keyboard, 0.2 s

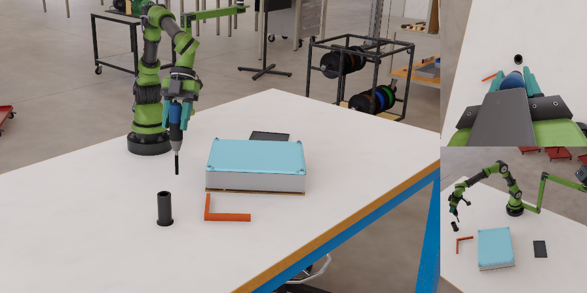R -121 527 1398, -15 88 -45, -95 0 31, 41. Camera 803, 0 39 92, 100 0 0

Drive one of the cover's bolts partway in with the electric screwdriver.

> d22 f1 w37 q1 x40
